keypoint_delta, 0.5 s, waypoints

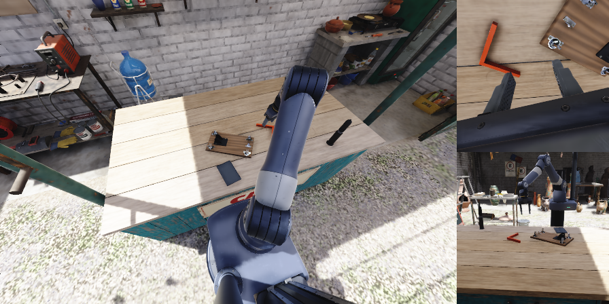R 238 647 662, -17 97 17, -82 -4 -57, 56. Base. Camera 1604, 0 82 57, 100 0 0

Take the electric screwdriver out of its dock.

R627454470543502465516503544 B500500500
